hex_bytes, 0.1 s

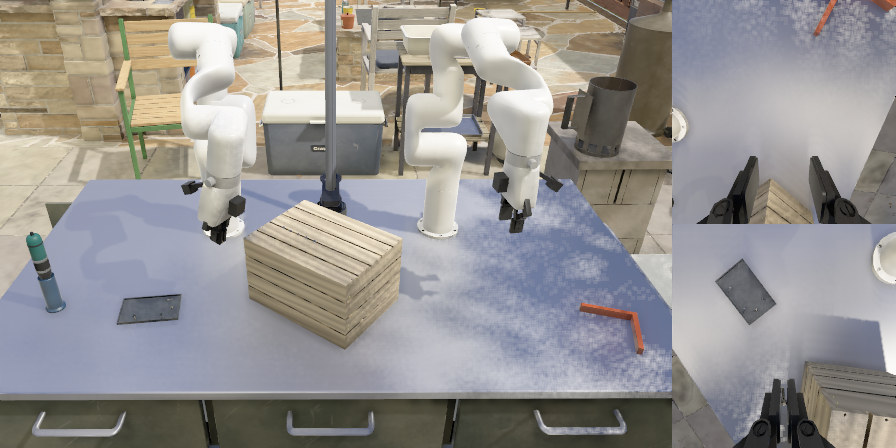R -274 749 1150, -18 98 8, 50 2 87, 6. L 419 727 1183, 0 100 0, 18 0 -98, 50. Camera 976, 0 53 85, 100 0 0

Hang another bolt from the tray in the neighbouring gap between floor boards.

6FE88E7747F6802856FEF8008008008008008006F0
